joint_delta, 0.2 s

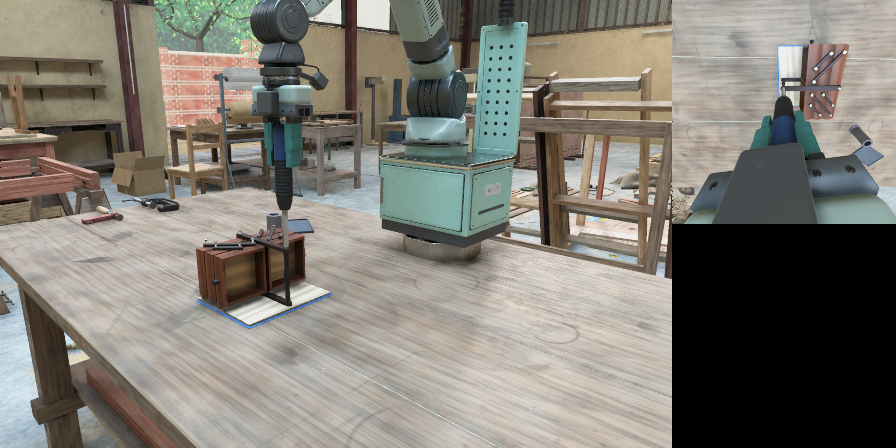R joints -12 31 -12 98 7 52 -14, 496 -4 279, 0 0 -100, 19 -98 0, 31. Camera 1030 668 389, -68 -69 -26, -71 70 -1

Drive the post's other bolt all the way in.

R503504502499503500497469
